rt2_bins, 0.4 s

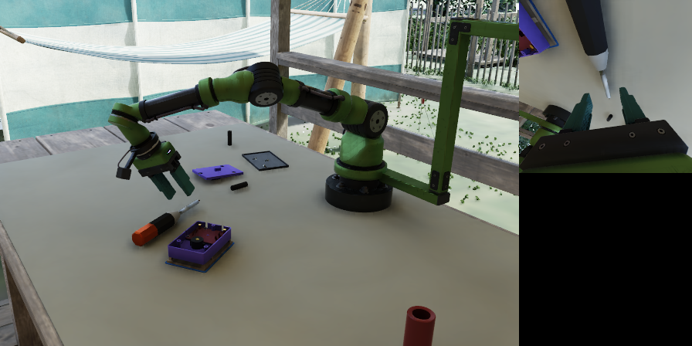R 425 -166 62, -49 12 -86, 42 -83 -36, 50. Camera 923 906 548, -53 -77 -35, -83 56 1

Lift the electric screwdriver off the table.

0 173 165 126 67 122 136 119
